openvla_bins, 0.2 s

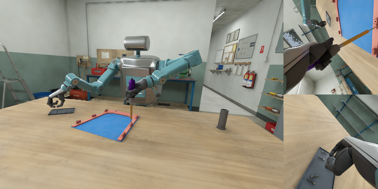R -580 92 872, -3 99 15, -97 0 -25, 0, tips 18 37 106, 18 57 108, 7 44 74. L -74 15 628, -40 55 -73, 90 10 -42, 0, tips 66 -95 79, 21 -30 75, 5 -27 62. Base. Camera 353, 4 -97 -24

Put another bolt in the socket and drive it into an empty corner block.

128 128 128 128 128 128 1 128 128 128 128 128 128 128 128 128 127 130 128 128 128 128 1 128 128 128 128 128 128 128 128 128 128 128 128
